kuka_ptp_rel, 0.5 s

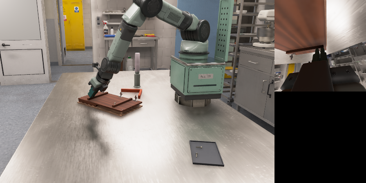R joints -34 65 -27 103 -86 14 -24, 551 -26 60, 44 -48 -76, 73 69 -1, 6. Camera 513 1210 443, -16 -94 -29, -99 16 0

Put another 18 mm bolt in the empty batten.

PTP_REL {A1 -0.13, A2 0.48, A3 -0.16, A4 -0.16, A5 -0.51, A6 -0.18, A7 0.83}
GRIP(5.4)
